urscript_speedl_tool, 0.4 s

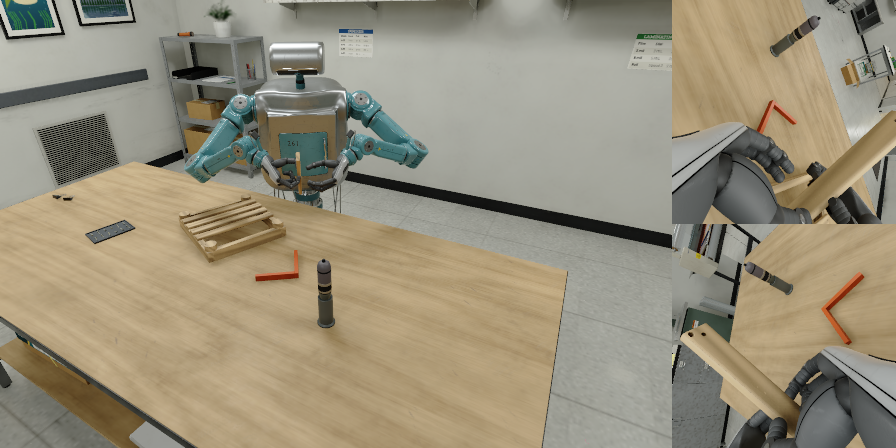R -123 511 1268, 100 0 7, 4 71 -71, 13, tips 17 28 106, 17 66 107, 7 45 63. L -96 530 1285, -99 4 -10, -10 -70 70, 40, tips 15 -19 124, 24 -75 125, 7 -75 125. Base. Camera 761, -1 49 87, 100 2 0

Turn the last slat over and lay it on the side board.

speedl(in_tool([0.000, 0.000, 0.000, 0.00, 0.00, 0.00]), a=5) # right
rq_move(255) # right
set_thumb([0.000, 0.000, 0.000]) # right
set_index([0.000, 0.000, 0.000]) # right
set_middle([0.000, 0.000, 0.000]) # right
speedl(in_tool([-0.001, 0.001, 0.000, -0.01, 0.01, -0.01]), a=5) # left
rq_move(147) # left
set_thumb([0.000, 0.000, 0.000]) # left
set_index([0.000, 0.000, 0.000]) # left
set_middle([0.000, 0.000, 0.000]) # left
set_base([-0.117, -0.196, -0.234])
